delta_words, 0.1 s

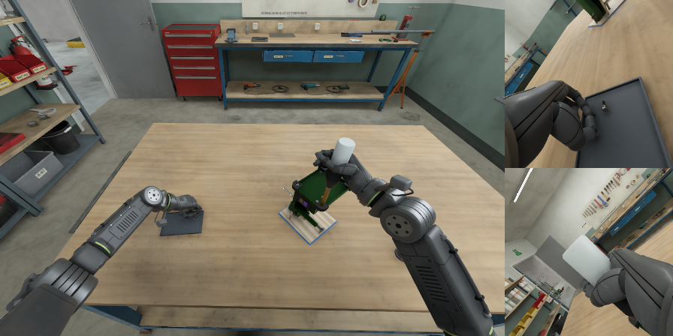R 157 306 353, -94 -1 34, 34 -4 94, 0, tips 15 42 98, 17 45 104, 4 35 100, -10 41 102, -24 57 92. L -232 672 434, 7 100 5, -85 9 -53, 0, tips 15 -33 89, 16 -45 90, 6 -37 54, -8 -36 48, -18 -34 44. Base. Camera 671, 0 69 72, 100 0 0

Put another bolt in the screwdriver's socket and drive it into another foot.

R left 1 up 3 tipaway 0t507525482i499472483m500500499r501498499l500500500 L down 2 tipaway 0t501499501i500503499m500500500r500500500l500500500 B500500500
